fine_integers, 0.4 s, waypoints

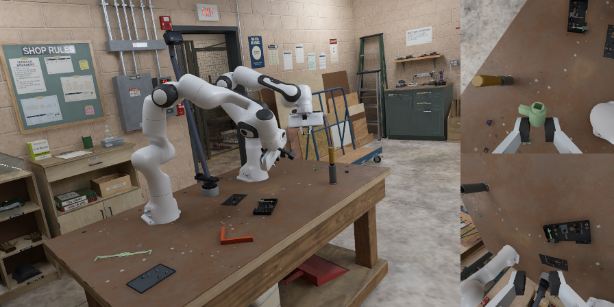R 537 -9 254, -26 46 -85, 7 -87 -49, 28. L 411 434 298, 21 -36 -91, -84 -54 2, 18. Camera 1510 -1163 643, -73 66 -21, 69 72 -13
53654,-860,25412,-26190,-1799,3278,2784,41098,43428,29755,25183,-13700,5404,1755

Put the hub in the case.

52991,5191,20475,-24557,-2130,3907,2784,46733,28618,24705,23662,-13398,7565,1488
